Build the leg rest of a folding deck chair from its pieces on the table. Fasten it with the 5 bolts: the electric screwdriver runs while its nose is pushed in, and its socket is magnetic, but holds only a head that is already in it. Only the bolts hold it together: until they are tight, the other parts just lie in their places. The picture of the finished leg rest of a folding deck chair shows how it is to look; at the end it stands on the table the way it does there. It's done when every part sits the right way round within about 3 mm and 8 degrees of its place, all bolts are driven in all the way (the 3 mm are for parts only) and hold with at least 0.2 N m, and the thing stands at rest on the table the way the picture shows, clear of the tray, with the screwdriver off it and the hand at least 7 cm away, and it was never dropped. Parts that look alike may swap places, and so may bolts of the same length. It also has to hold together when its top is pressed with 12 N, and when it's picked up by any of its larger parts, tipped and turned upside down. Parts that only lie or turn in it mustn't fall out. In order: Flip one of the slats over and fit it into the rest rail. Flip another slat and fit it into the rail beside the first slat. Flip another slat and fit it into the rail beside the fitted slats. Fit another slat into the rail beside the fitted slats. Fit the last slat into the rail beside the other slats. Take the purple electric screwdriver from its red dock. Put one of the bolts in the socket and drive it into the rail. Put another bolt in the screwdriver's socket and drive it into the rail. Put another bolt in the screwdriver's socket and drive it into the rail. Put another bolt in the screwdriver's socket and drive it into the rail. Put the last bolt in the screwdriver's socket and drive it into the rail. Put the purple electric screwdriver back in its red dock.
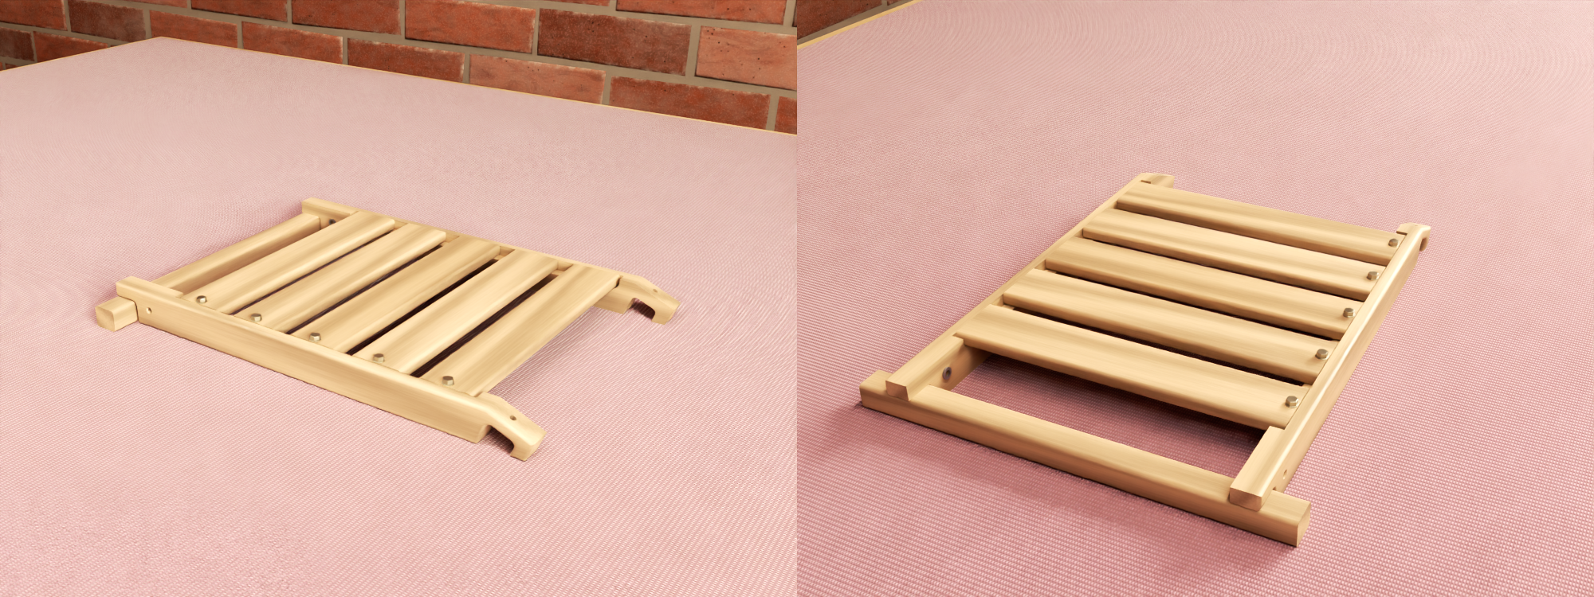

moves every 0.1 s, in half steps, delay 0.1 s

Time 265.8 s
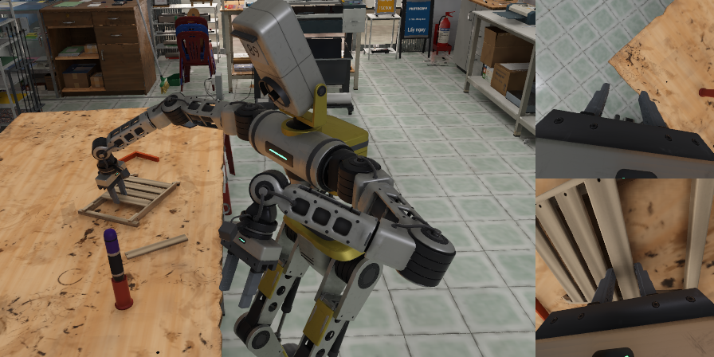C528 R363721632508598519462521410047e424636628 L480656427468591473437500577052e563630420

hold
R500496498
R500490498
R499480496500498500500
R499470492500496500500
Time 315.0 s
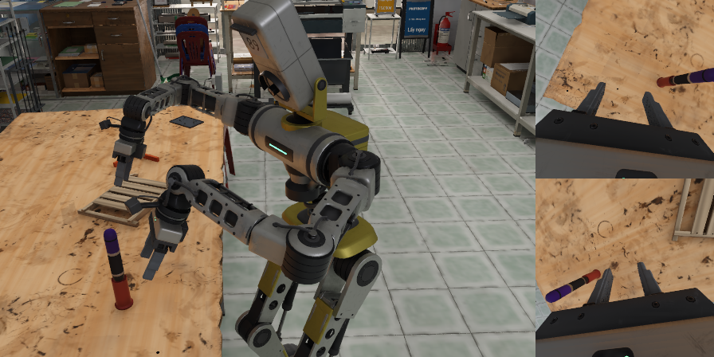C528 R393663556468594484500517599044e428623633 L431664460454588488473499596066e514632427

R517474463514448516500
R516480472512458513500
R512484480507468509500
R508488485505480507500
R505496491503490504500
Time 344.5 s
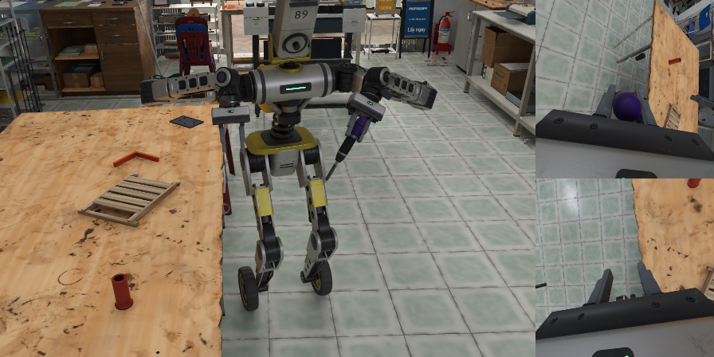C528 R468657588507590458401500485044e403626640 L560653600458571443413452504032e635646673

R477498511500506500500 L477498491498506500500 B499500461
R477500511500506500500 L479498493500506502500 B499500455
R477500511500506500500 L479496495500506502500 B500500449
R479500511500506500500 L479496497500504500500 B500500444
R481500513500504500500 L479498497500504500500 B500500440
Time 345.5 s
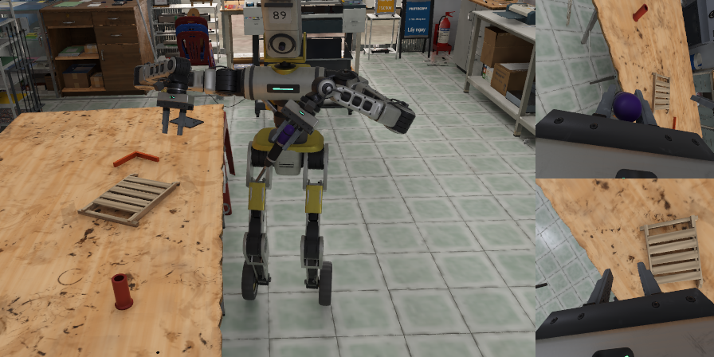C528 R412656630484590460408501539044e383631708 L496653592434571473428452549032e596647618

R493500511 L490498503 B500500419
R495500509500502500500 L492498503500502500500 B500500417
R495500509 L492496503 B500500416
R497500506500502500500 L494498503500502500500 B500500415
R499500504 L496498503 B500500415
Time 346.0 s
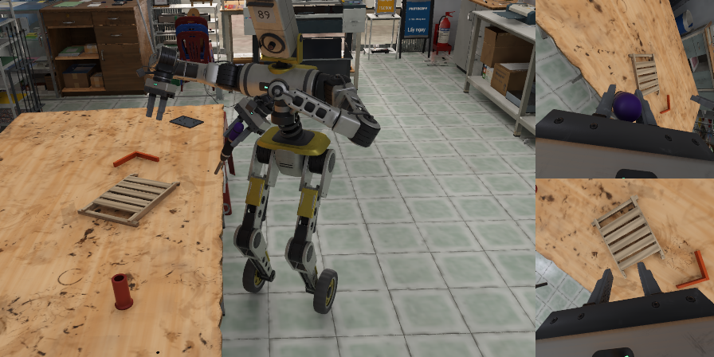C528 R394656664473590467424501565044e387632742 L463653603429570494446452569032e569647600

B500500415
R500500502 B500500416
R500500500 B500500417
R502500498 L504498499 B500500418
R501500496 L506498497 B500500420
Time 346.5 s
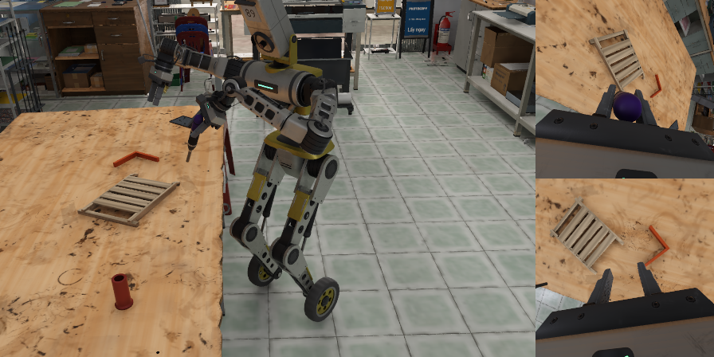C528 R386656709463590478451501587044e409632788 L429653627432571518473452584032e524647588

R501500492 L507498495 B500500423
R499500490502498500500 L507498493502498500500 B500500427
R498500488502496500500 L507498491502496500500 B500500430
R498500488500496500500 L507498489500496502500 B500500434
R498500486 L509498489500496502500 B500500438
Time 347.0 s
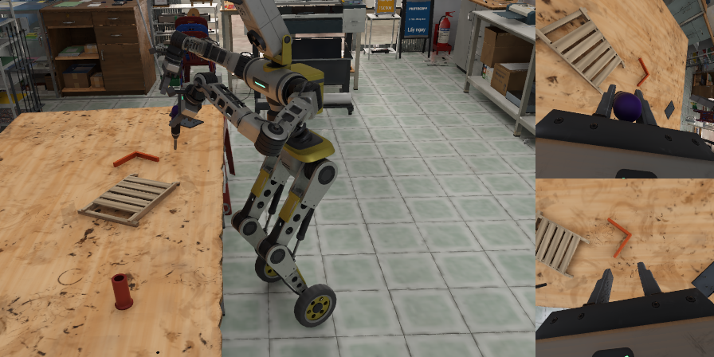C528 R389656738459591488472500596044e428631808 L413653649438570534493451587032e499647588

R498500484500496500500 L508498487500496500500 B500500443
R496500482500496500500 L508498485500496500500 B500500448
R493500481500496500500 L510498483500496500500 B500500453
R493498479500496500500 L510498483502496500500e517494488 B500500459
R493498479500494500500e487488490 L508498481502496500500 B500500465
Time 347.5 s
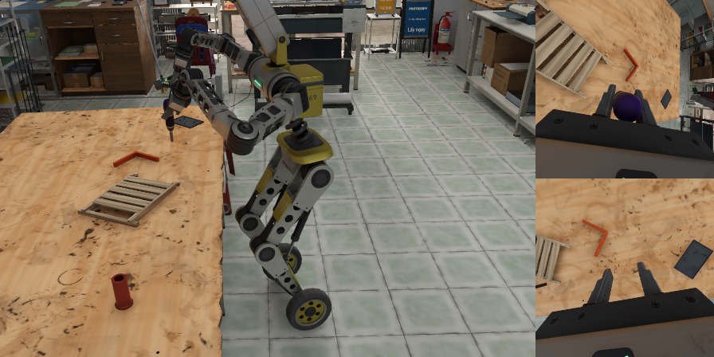C528 R396656758458591495489501599044e447630821 L404653666444570544507452587032e477647591

R491498479500494500500 L507498479500494500500 B500500471
R491498477500494500500 L509496479500494500500 B500500477
R491502477500496500500 L509500479500494500500 B500500483
R489500477500494500500 L507498477500494500500 B500500490
R489500475500494500500 L509498477500494500500
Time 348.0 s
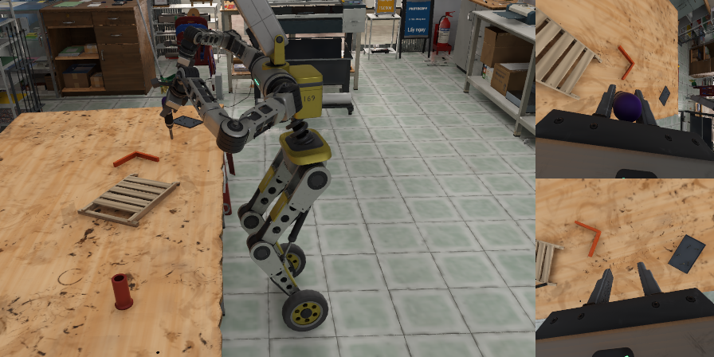C528 R398656763458591496493501600044e455627825 L403653670446571546511452587032e470646592

R491500477500494500500 L509498479502496500500
R494500483 L508498483502496500500
R497500490 L505498491
R497500496
R498500498500498500500
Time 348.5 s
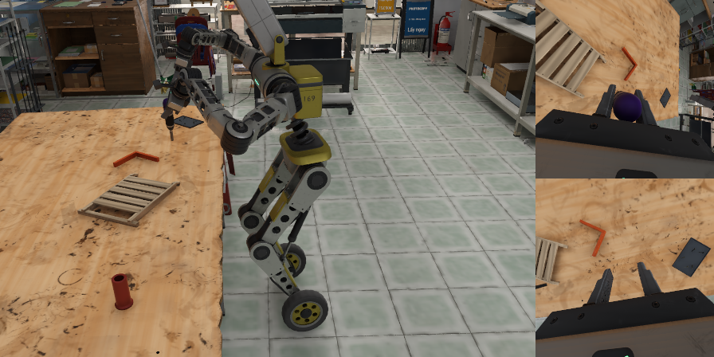C528 R396656758458591495490501599044e451625822 L404653666444570544508451587032e473646589

R500500500
hold
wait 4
R500502502500500500470
R499506510500502498500
R499514520497506496500
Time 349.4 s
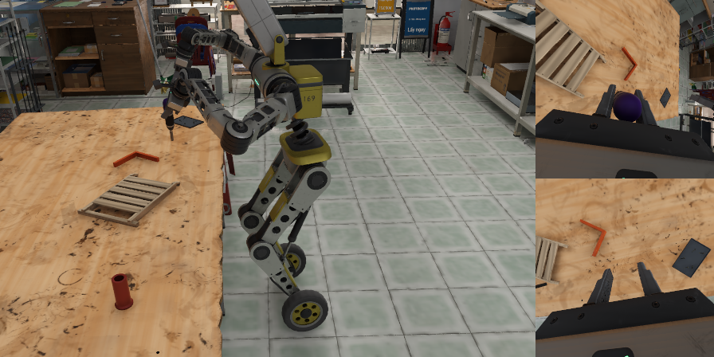C528 R396657758458591495489500599044e451625823 L404653666445570544508451587032e473646589

R497524537497510492500
R495534553495514491500
R493546570494518489500
R492554580494522487500
R493558588494524485500
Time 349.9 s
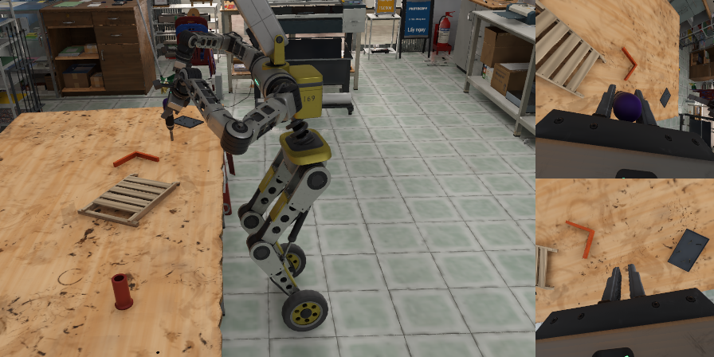C528 R395664770464593496500505600014e458631827 L404653666445570544508451587032e473646589

R494558592494526485500
R496560591496526484500
R494560590496526484500
R489560588496526484500
R488560590498526484500
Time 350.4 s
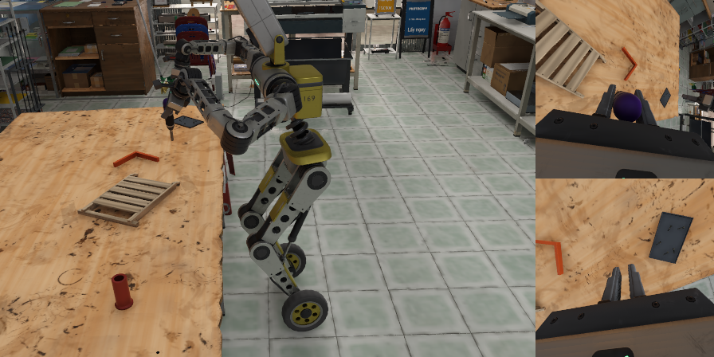C528 R393680794478597497524508597014e467637831 L404653666445570544508451587032e473646589

R490560590498526484500
R491558586498526484500
R495554583500526486500
R494548577500524488500
R495540565501520490500
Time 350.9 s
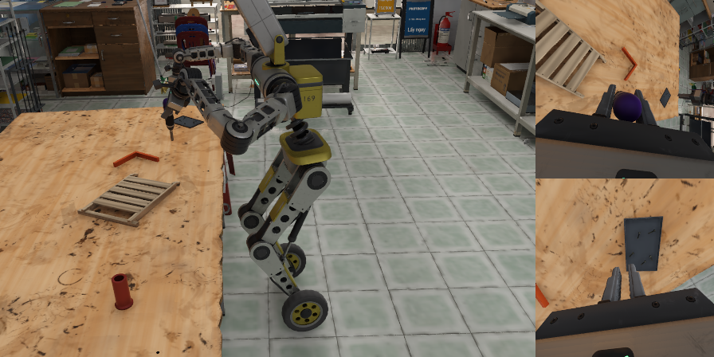C528 R390696818492600499548505588014e465638831 L404653666445570544508451587032e473646589

R495532551501516492500
R496522533501510494500
R497512521502506498500e487494494
R497504510
hold
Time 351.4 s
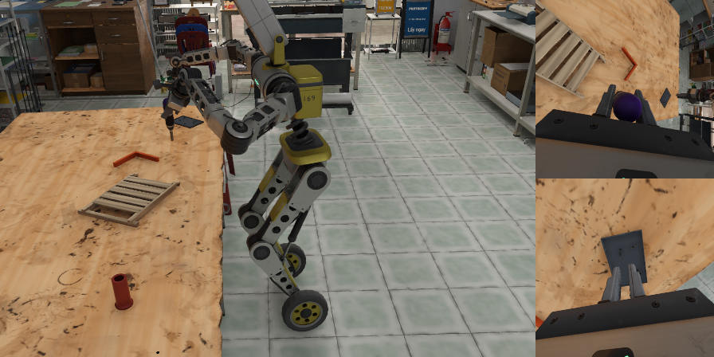C528 R389704830499600499559501581014e460638829 L404653666445570544508451587032e473645589

hold
hold
hold
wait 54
R500502500500504498500
R500502500500512498500
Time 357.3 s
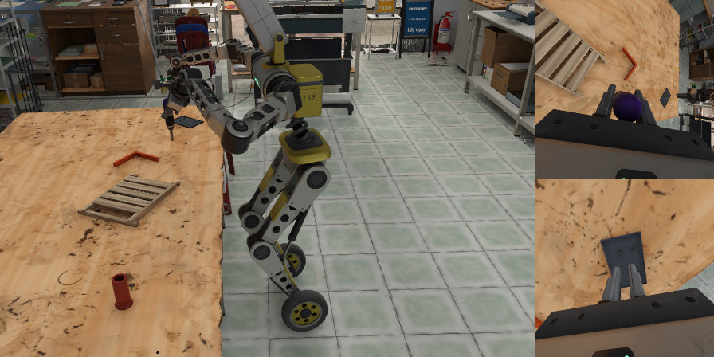C528 R389704831499600500560501580014e460638829 L404653666445570544508451587032e473645589

R500502498500522500500
R500502498500534500500
R498504498500546500500
R498504498500558500500
R498506498500568500500
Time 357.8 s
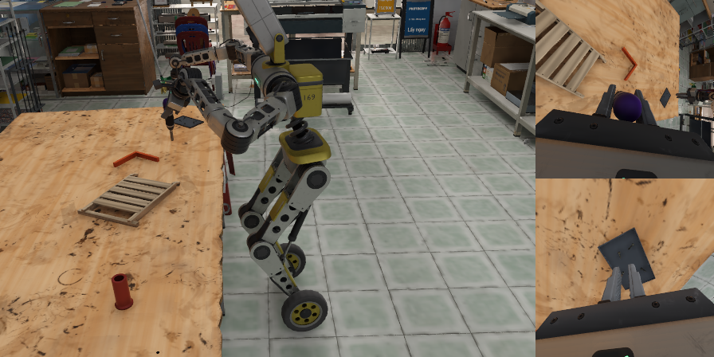C528 R389705830500600500585500553014e459638828 L404653666445570544508451587032e473645589

R500506498500572500500
R500508498500572500500
R500506500500572500500
R498506498500574500500
R498506498500574500500
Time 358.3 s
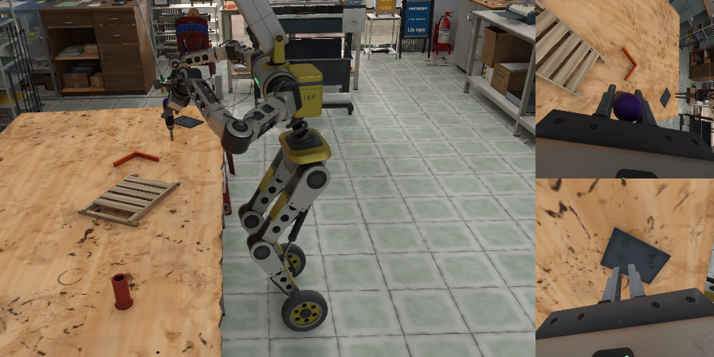C528 R388707830500600500599500488014e459639828 L404653666445570544508451587032e473645589

R498506498500574500500
R500506498500574502500
R500506498500572502500
R500506498500572500500
R498506498500574500500e496494499
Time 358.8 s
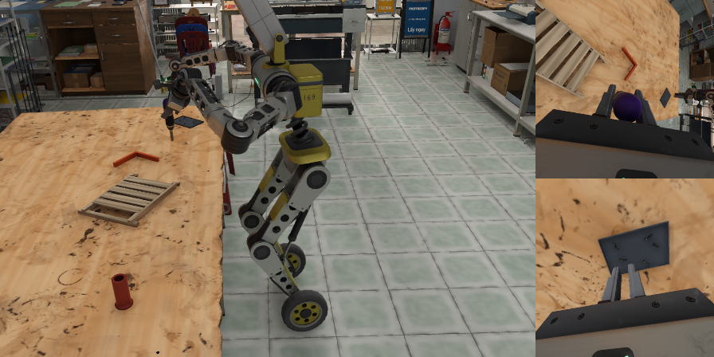C528 R388709829499600500570501428014e459639828 L404653666445570544508451587032e473645589

R500506498500574500500
R500506498500574500500
R500506498500574500500
R498504498500572500500
R498506498500572500500
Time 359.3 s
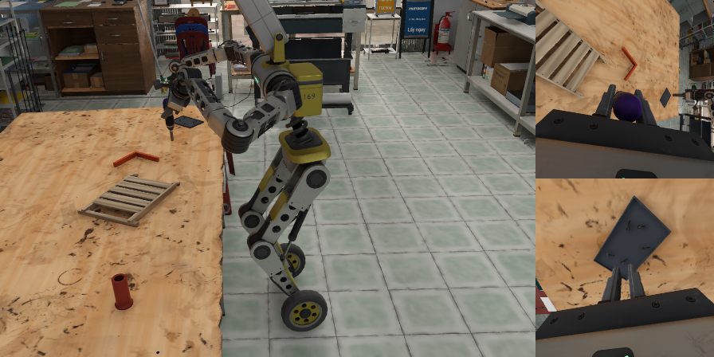C528 R387710829500600500508500400014e458639827 L404653666445570544508451587032e474645589

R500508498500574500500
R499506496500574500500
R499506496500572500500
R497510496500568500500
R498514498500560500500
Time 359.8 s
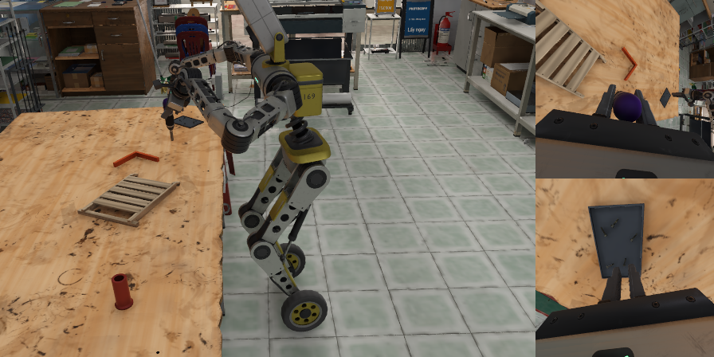C528 R387712828500600500444500417014e457639827 L404653666445570544508451587032e474645589

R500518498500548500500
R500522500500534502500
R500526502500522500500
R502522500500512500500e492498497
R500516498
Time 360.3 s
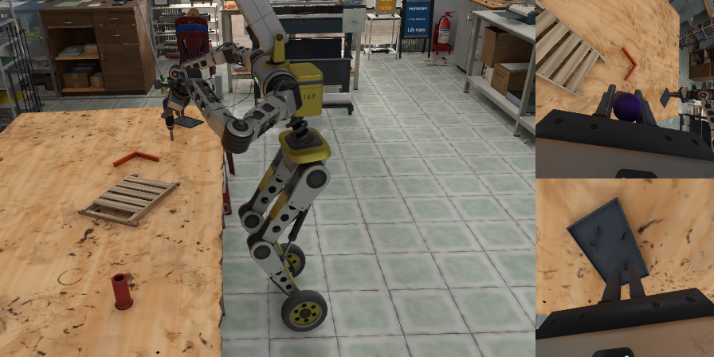C528 R387718828500600500423500437014e456641826 L404653666445570544508451587032e474645589

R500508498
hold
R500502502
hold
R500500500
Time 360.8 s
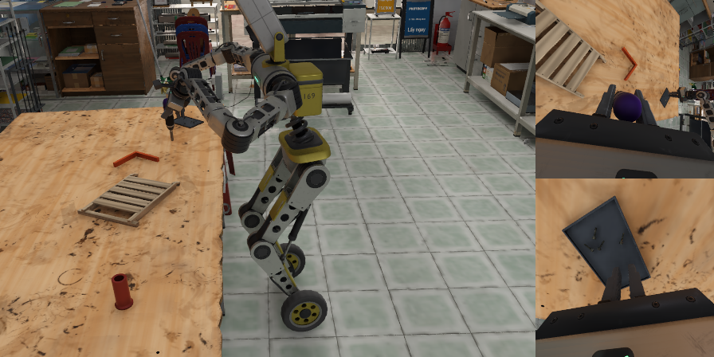C528 R387720828500600500422500437014e455640826 L404653666445570544508451587032e474644589

hold
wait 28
R500494500
R502486500500498500500
R502478500500490500500
R500474502500482500500
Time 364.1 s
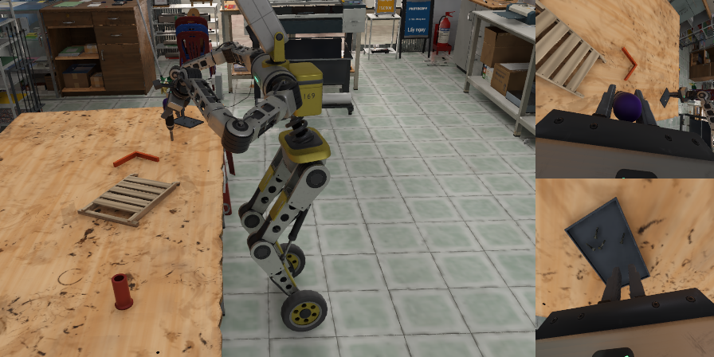C528 R387718828500600500423500436014e456640826 L404653666445570544508451587032e474644589

R498472502500470500500
R500474502500458500500
R500480502500446500500
R500488502500436500500
R500492502500430500500
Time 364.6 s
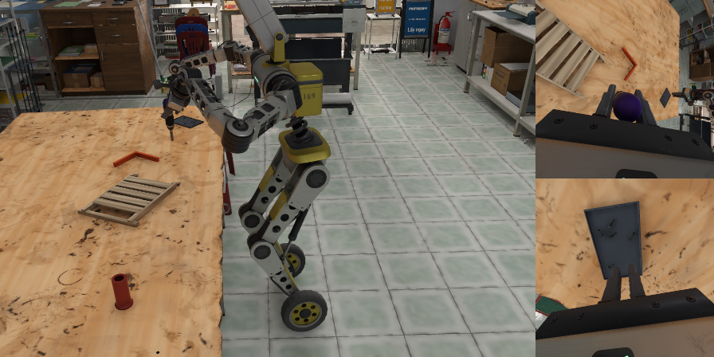C528 R387711828500600500458500409014e457639827 L404653666445570544508451587032e474644589

R502494502500430500500
R500496502500430500500
R500496502500428500500
R500496502500428500500
R500494502500428500500
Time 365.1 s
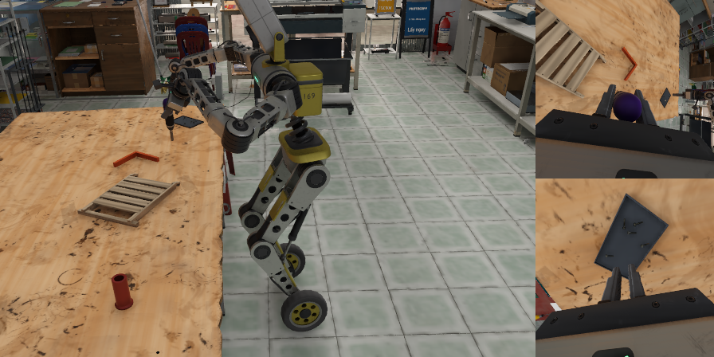C528 R387710829499600500517500401014e458639827 L404653666445570544508451587032e474644589

R500494502500428500500
R502496502502428500500
R502496502502430500500
R500494502500430500500
R500494502500428498500
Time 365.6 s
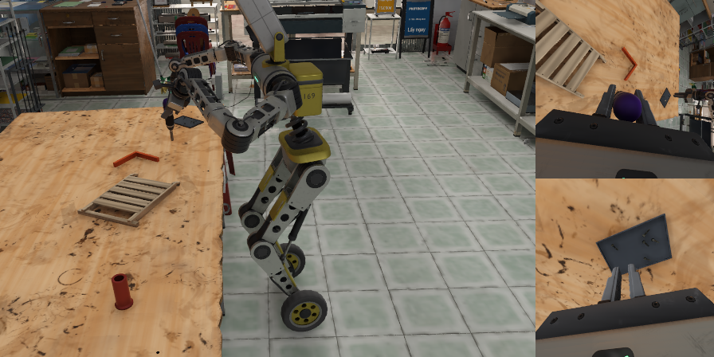C528 R387709829499600501574501433014e458639828 L404653666445570544508451587032e474644589

R502494502500428500500
R502494502500428500500e500492500
R503494504500430500500
R500494502500430500500
R500496502500428500500
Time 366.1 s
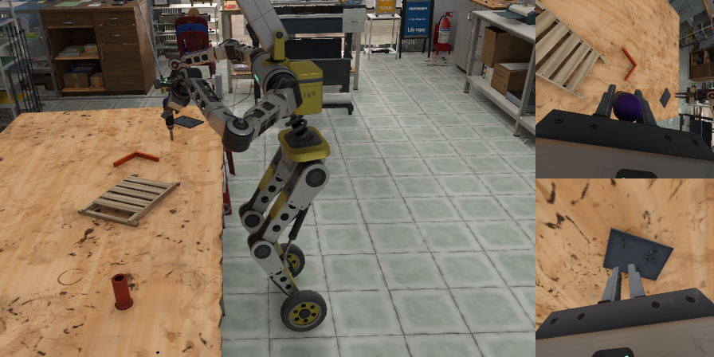C528 R388707830499600500600501493014e458638828 L404653666444570544508451587032e474644589

R500494502500428500500
R500494502500430500500
R500494502500432500500
R500494502500434500500
R502494502500442500500
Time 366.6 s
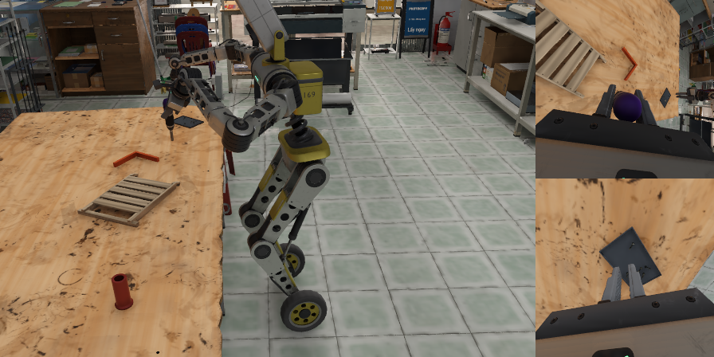C528 R388705830499600500583501556014e459638828 L404653666445570544508451587032e474644589

R500496502500454500500
R500498500500466500500
R500498500500478498500
R500498500500490500500
hold
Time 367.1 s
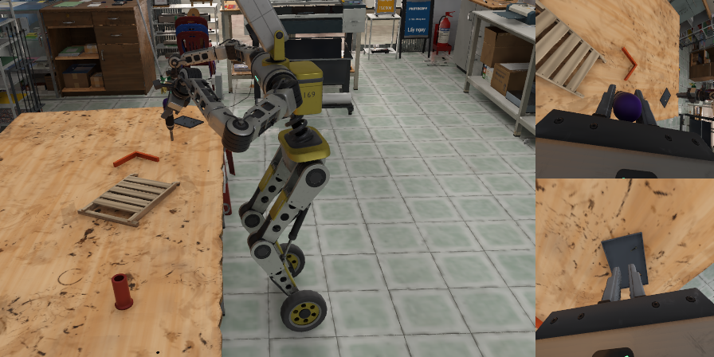C528 R388705831500600500560500580014e459638828 L404653666445570544508451587032e474644589

R500500500500500500500
hold
hold
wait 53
R502500500500504500500
R502502502500510500500
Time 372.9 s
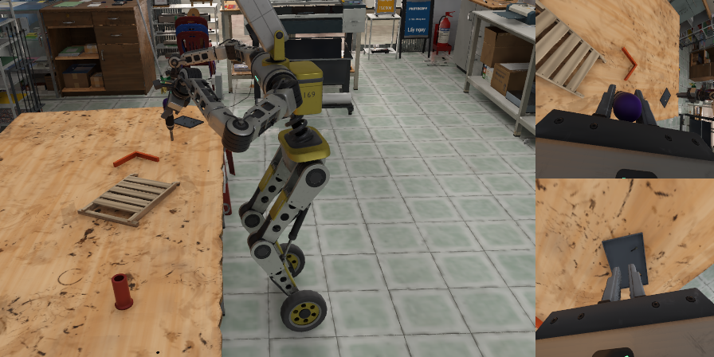C528 R388704830499600500560501580014e459638828 L404653666445570544508451587032e474644589

R500502502500520500500
R500502502500532500500
R500504500500546500500
R500504502500556500500
R500504502500564500500
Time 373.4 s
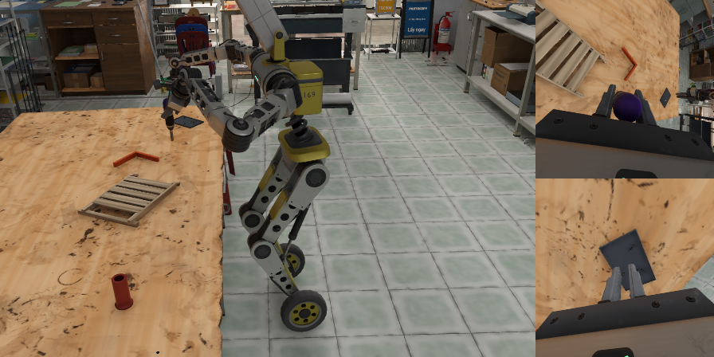C528 R388705831500600500581501559014e459638828 L404653666445570544508451587032e474644589

R500504502500570500500
R501504504500572500500
R501504504500572500500
R500504502500570500500
R500504502500570500500
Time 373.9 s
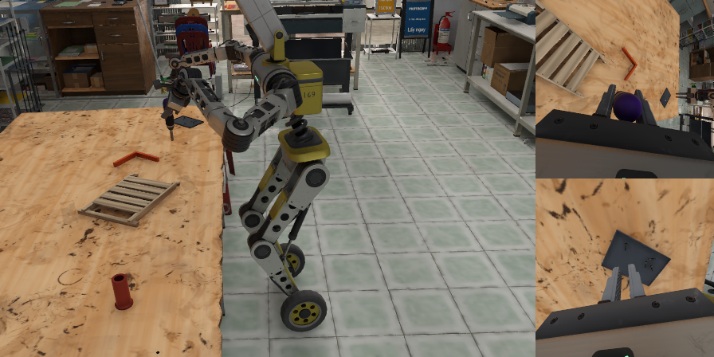C528 R388706831500600500600500498014e459639828 L404653666445570544508451587032e474644589

R503504504500572500500
R503504504500572500500
R503504504500572500500
R501504504500572500500
R501504504500572500500
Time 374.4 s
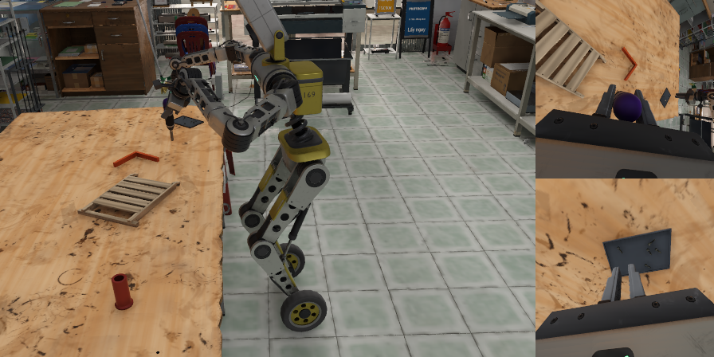C528 R388708832500600500577500436014e459639828 L404653666445570544508451587032e474644589

R500504502500570500500
R500504502500570500500
R500504502500572500500
R500506502500572500500
R500504502500572500500e498494500
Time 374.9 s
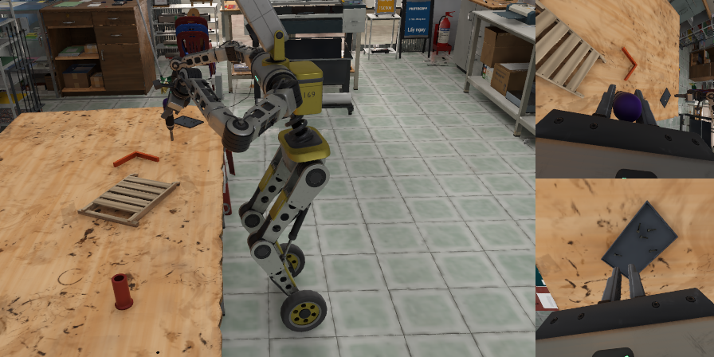C528 R388709833500600500521500402014e459639828 L404653666445570544508451587032e474644589

R500504502500572500500
R501504504500570500500
R503506504500570500500
R502504502500572500500
R502504502502572500500
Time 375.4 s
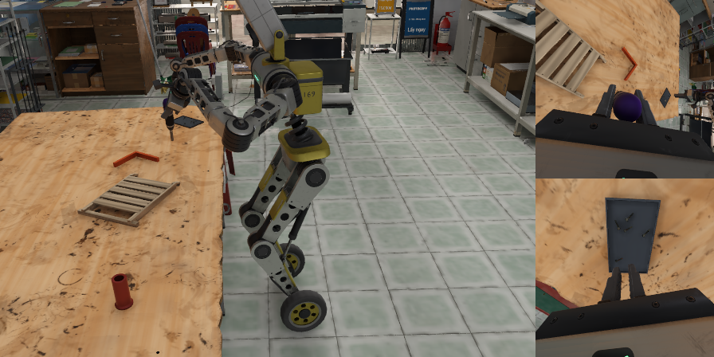C528 R388710834500600500456500410014e459639828 L404653666445570544508451587032e474643589

R501504504502572500500
R501506504500572500500
R502506502498572500500
R502504502500570500500
R503504504500570500500
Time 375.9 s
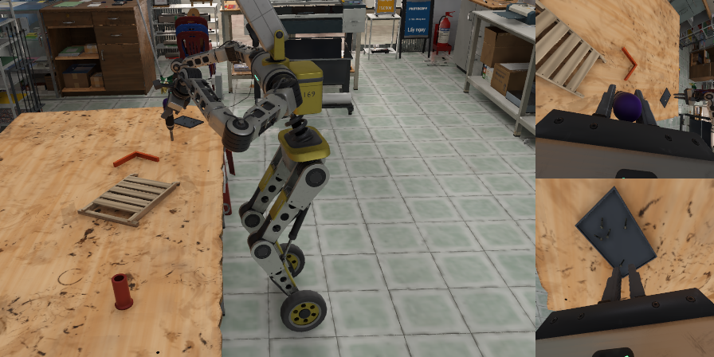C528 R389712834500600500407500463014e459639828 L404653666445570544508451587032e474643589

R500506502500568500500
R500510502500566500500
R500514502500558500500
R500520502500546500500
R500524502500532500500
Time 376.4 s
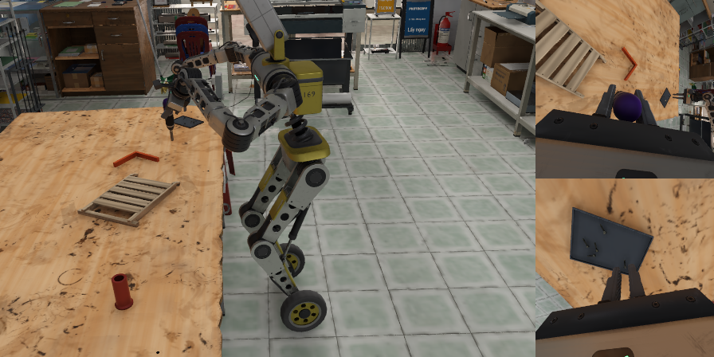C528 R389714835500600500401500515014e459640828 L404653666445570544508451587032e474643589

R500524500500520500500
R500520500500510500500
R500516500500504500500
R502510500
hold
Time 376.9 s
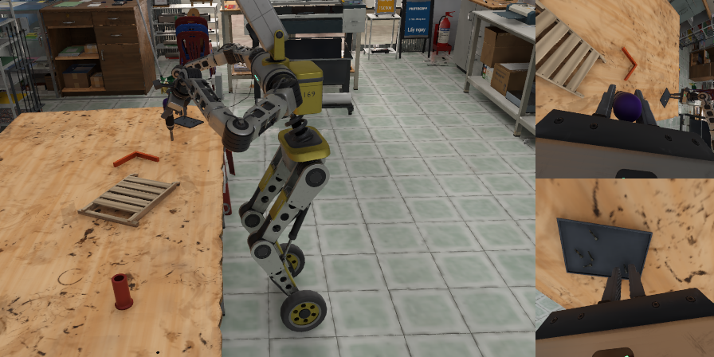C528 R389720835500600500404500528014e457642827 L404653666445570544508451587032e474643589

R500500500
hold
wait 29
R500506500500498500500
R502512500500496500500e494496497
R502518502500496500500 Le500502500
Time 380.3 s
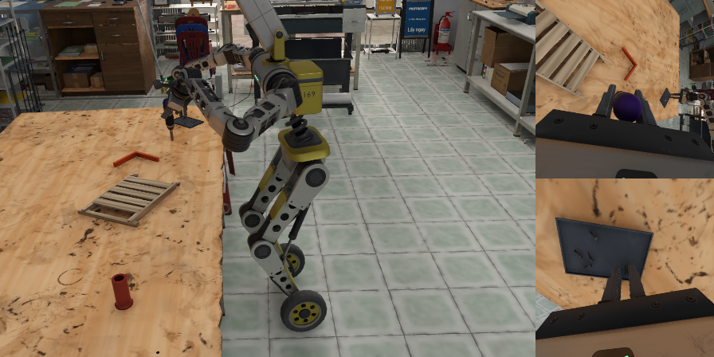C528 R389721835500600500404500527014e457642827 L404653666445570544508451587032e474643589

R500520502500496500500e494504497
R500520502500496500500
R500510500
R502508500
R500504500
